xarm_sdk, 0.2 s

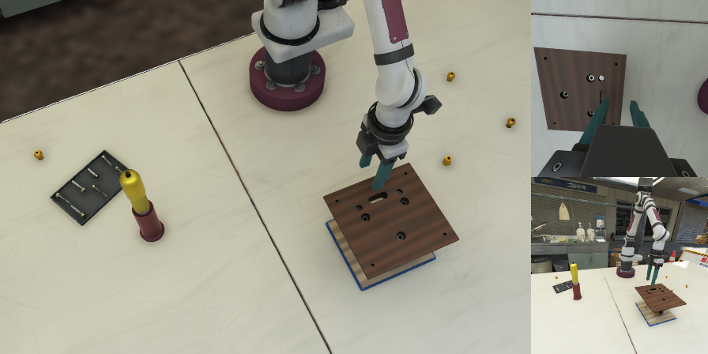R 351 -11 140, -1 0 -100, -100 5 1, 38. Camera 719 -395 1005, -45 21 -87, 43 90 0
arm.set_servo_cartesian([350.6, -11.0, 140.5, 179.6, -0.3, -92.9])
arm.set_gripper_position(408)

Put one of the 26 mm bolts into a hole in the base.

arm.set_servo_cartesian([327.1, -36.6, 153.1, 179.6, -0.3, -95.5])
arm.set_gripper_position(196)
